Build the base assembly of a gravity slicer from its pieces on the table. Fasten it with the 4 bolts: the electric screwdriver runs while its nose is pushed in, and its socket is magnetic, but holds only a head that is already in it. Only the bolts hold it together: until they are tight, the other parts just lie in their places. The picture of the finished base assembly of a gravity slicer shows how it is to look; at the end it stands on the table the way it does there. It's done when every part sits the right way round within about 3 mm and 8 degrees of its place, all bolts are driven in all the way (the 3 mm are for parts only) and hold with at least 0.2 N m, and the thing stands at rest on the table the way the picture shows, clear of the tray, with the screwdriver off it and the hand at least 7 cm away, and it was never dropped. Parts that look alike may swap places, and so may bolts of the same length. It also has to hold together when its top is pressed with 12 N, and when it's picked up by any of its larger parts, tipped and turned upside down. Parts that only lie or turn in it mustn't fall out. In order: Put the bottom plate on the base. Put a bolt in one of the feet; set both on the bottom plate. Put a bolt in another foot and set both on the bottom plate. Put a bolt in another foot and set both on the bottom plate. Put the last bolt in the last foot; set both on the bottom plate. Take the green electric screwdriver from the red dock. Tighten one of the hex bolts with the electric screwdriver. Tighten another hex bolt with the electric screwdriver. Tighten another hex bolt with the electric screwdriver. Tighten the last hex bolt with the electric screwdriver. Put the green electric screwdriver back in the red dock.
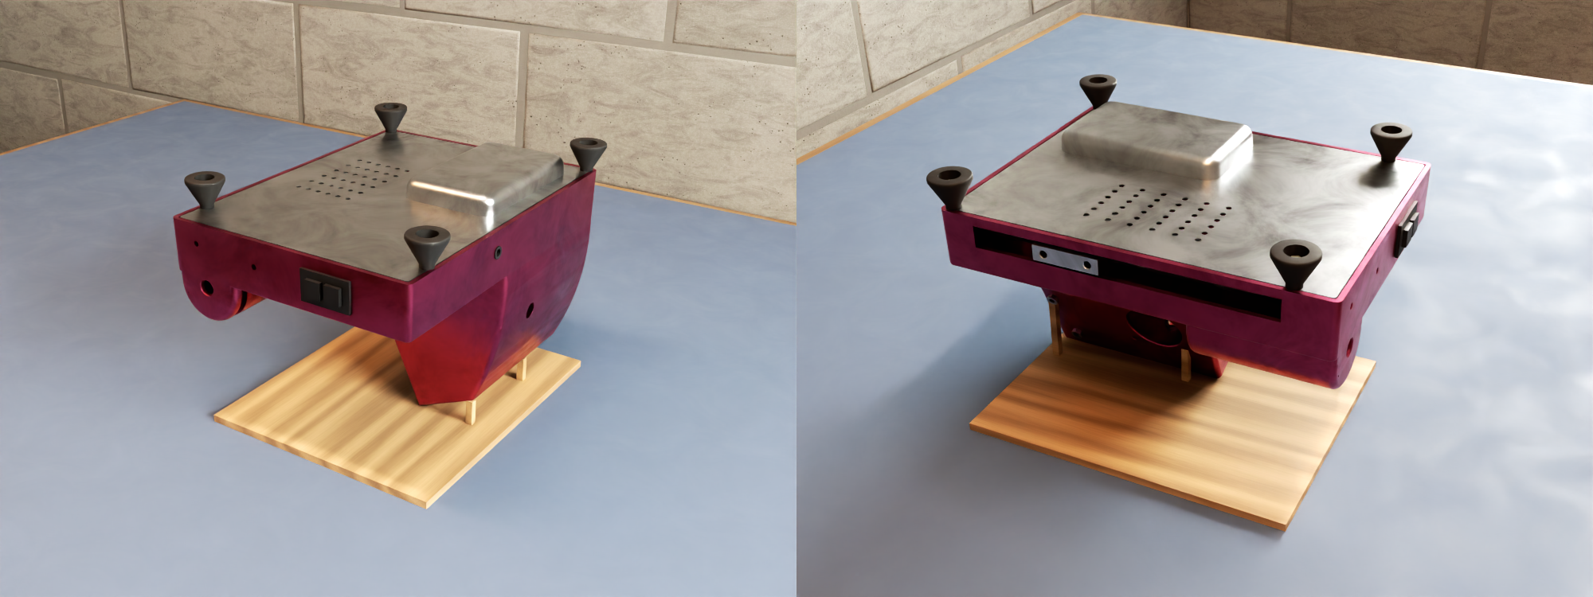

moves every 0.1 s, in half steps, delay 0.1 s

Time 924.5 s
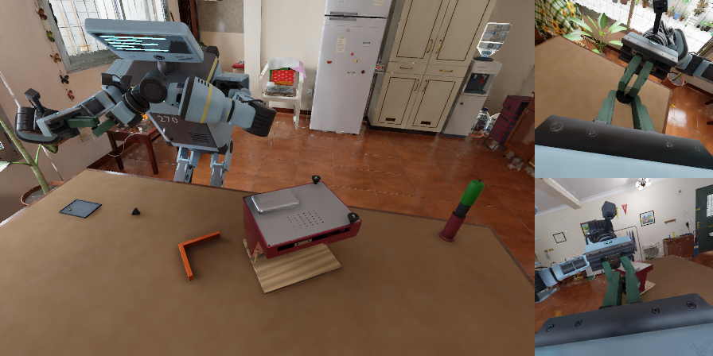C533 R385571425597490480480500402009e296610495 L385579425418557490488500599028e499575451

hold
hold
hold
R491498502
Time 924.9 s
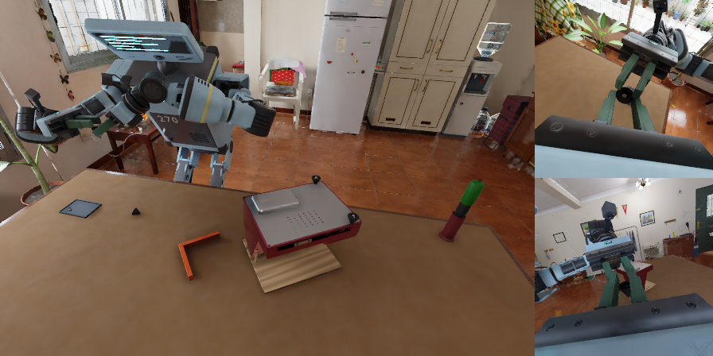C533 R385571425597490480480500402018e296610495 L385579425418557490488500599028e499575451

R478492505
R455492509
R431494512
R414496513 L500500500
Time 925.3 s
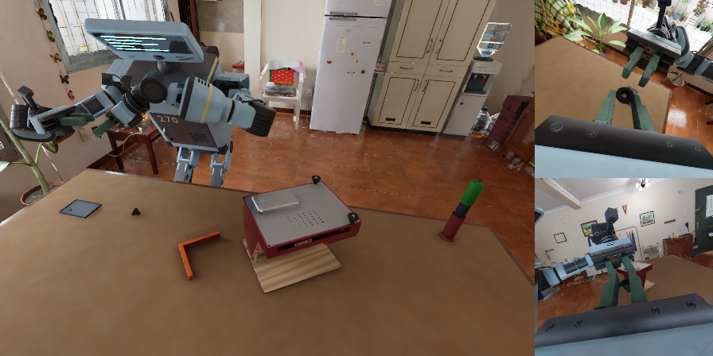C533 R376570427597490479479501402018e291610499 L385579425418557490488500599028e499575451

R407496514
R414496513
R427496513
R450496509
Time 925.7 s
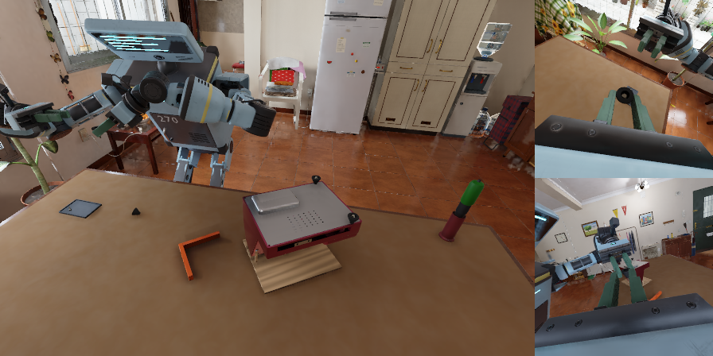C533 R358569430597490479479500402018e285610507 L385579425418557490488500599028e499575451

R468498506
hold
R496500501
hold
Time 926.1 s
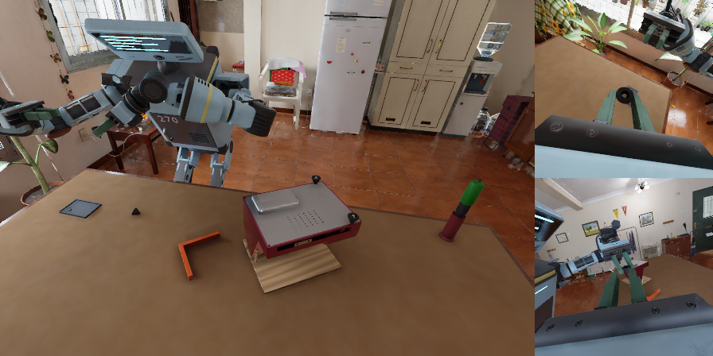C533 R354569431597490480480500402018e283610509 L385579425418557490488500599028e499575451

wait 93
L503500500
L513502494502498499500
L527504485500494497500
L552506471502484496500
L575508459503474495500
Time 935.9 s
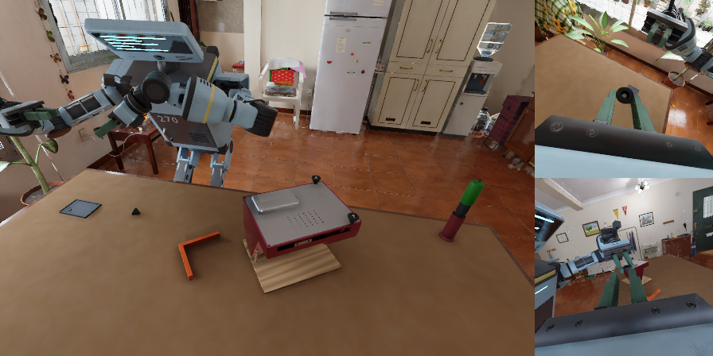C533 R353569431597490480480501402018e283610509 L389579422419558488485500599028e503575452

L587510451503472495500
L590512449500474494500
L590514449502476496500
L590512449502476496500e549500532
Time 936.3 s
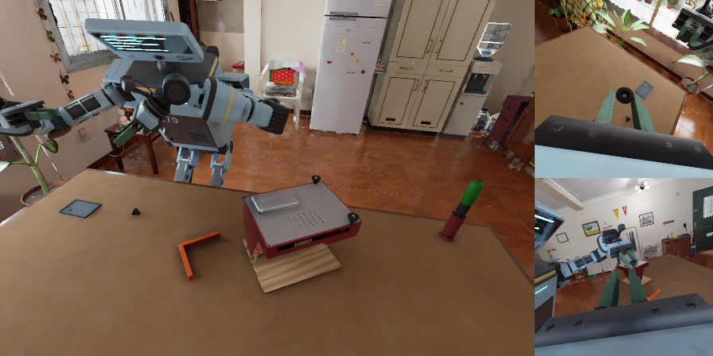C533 R354569431597490480480500402018e283610509 L407582412425561473466500594028e515576458

L592512447500478497500
L592514447500480497500
L590518451502480499500
L589512453500480497500
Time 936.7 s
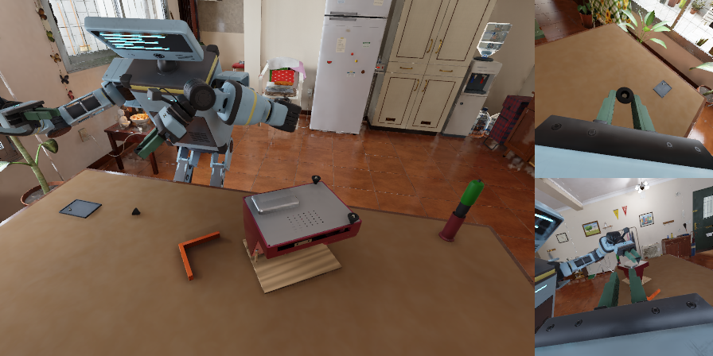C533 R354569431597490480480501402018e283609509 L427585400432563462451499587028e524577465

L589512453500482497500
L589514453500482500500
L589514453500482500500
L590512451499482498500
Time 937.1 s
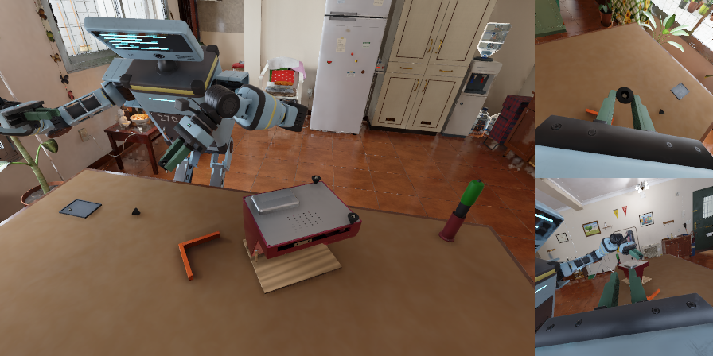C533 R354569431597490480480501402018e283609509 L446587390438563453440499580028e529579470

L591514453499480498500e520500520
L593516452497480500500
L593516452498480501500
L591520453498482501500
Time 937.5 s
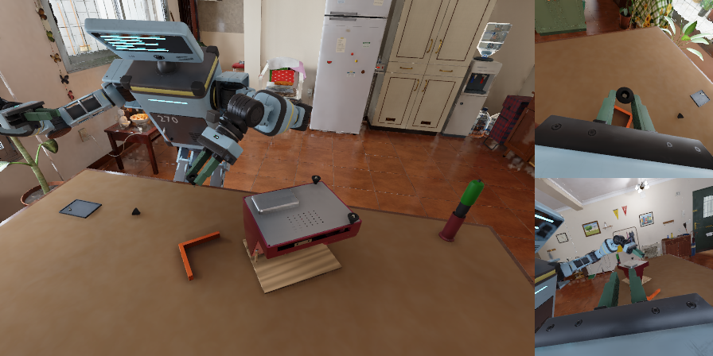C533 R354569431597490480480501402018e283610509 L466591379445563445429501571028e533580473

L591526456498480501500
L588524456497478500500
L587522457497478500500
L587526454497476503500
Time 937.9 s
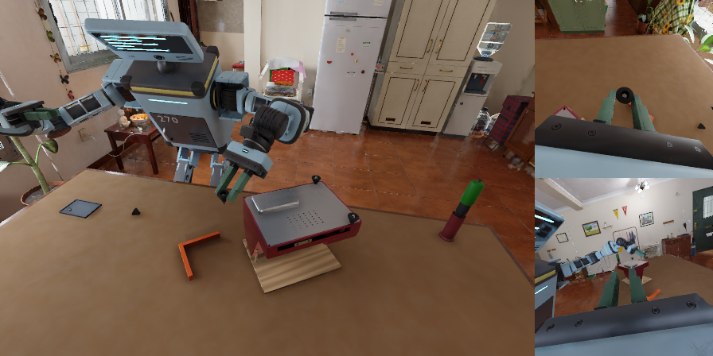C533 R354569431597490480479500402018e283610509 L485596369454562436419501559028e534582475

L586530452497474503500e500504500
Re496496501 L578536456496474501500
L565534465494476502500
L547534475494480502500
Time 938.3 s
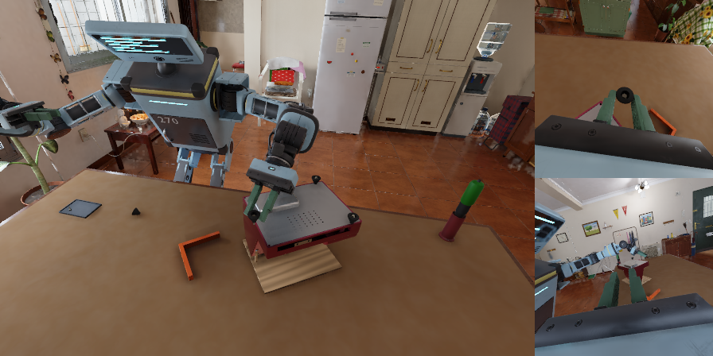C533 R354569431597490480479501402018e283609509 L502602359465559427410500544028e534583474

L529534485498488501500
L516522491
L507512496
hold
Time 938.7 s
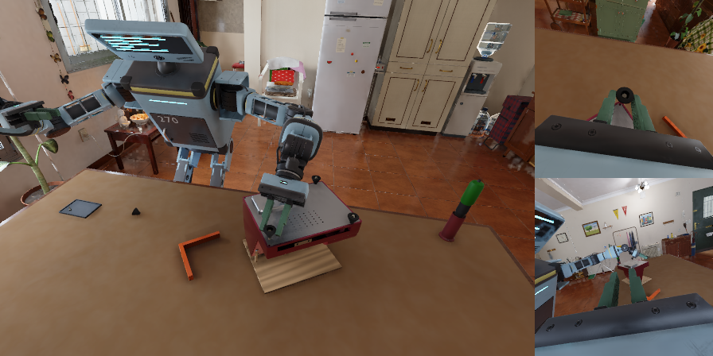C533 R354569431597490480480501402018e283609509 L508608356470558424407500537028e534585474

hold
hold
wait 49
L499506498
L499514498
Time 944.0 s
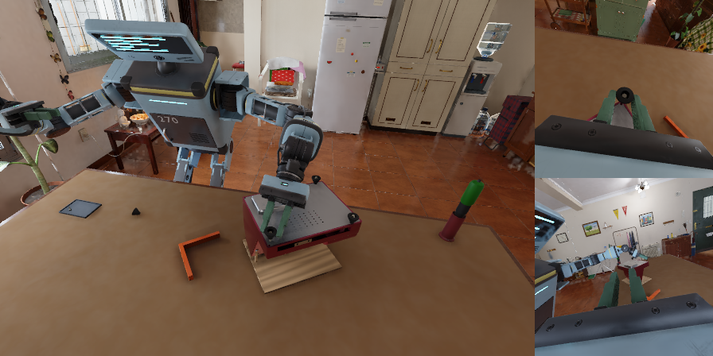C533 R354569431597490480480500402018e283609509 L508609356470558424407500537028e533585474

L499518498
L499516498
L497514500
L500514500
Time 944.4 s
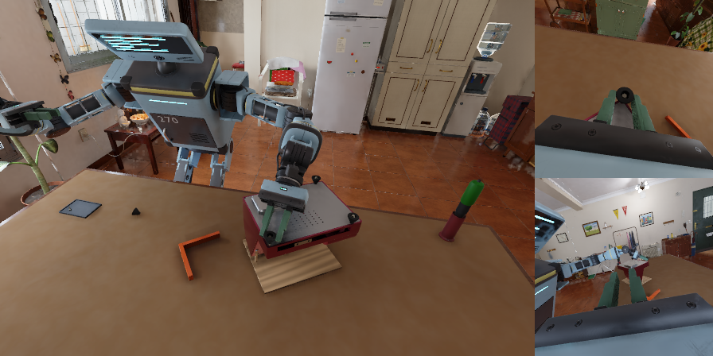C533 R354569431597490480480500402018e283609509 L508612356470558424407500537028e533586474

L500512500
L500508500
L499506498
hold
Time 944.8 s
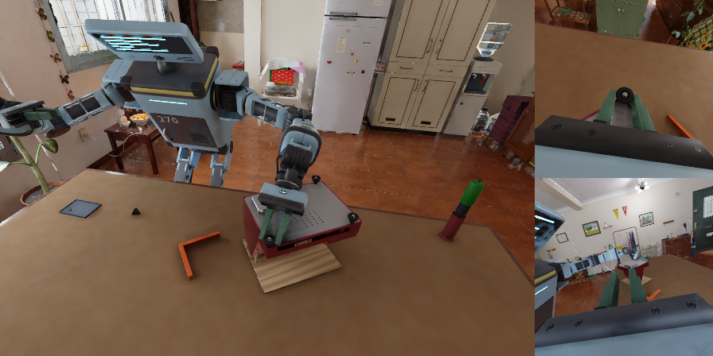C533 R354569431597490480480500402018e283609509 L508614356470558424407500537028e533587474

hold
hold
hold
hold
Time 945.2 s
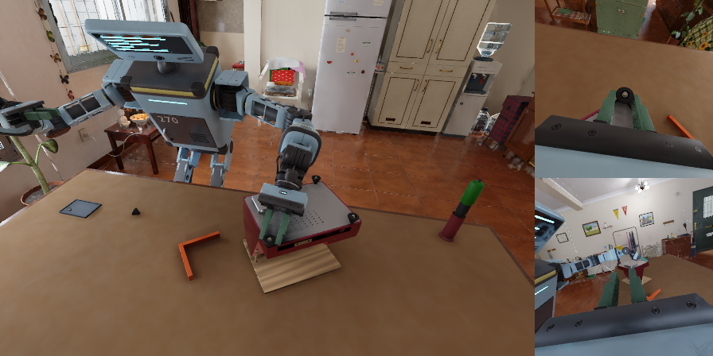C533 R354569431597490480480500402018e283609509 L508614356470558424407500537028e533587474

hold
hold
hold
hold
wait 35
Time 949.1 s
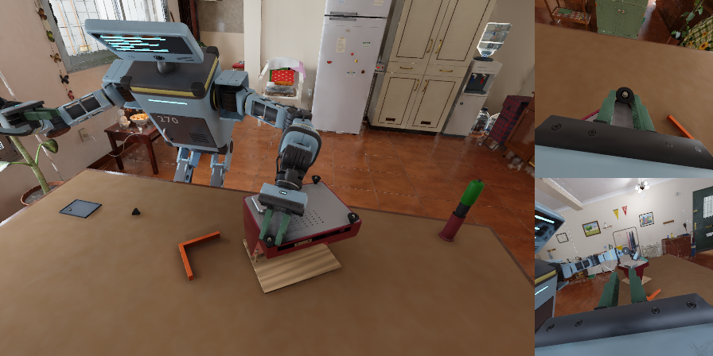C533 R354569431597490480480500402018e283609509 L508614356470558424407500537028e533587474

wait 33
L500500500500500500516
hold
hold
hold
L503496503
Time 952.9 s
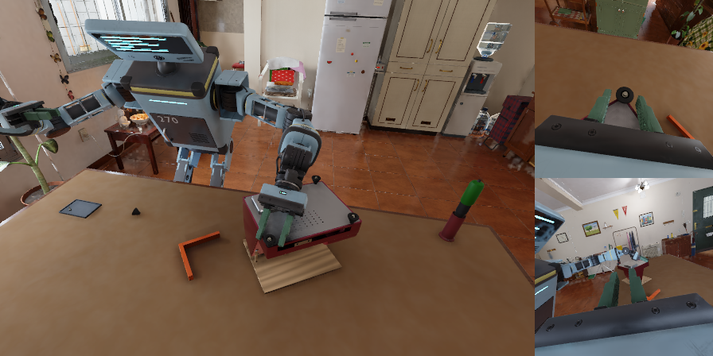C533 R354569431597490480480501402018e283609509 L508615356470558424407500537044e533587474

L505486512
L507474523
L507458533
L501448538502502496500
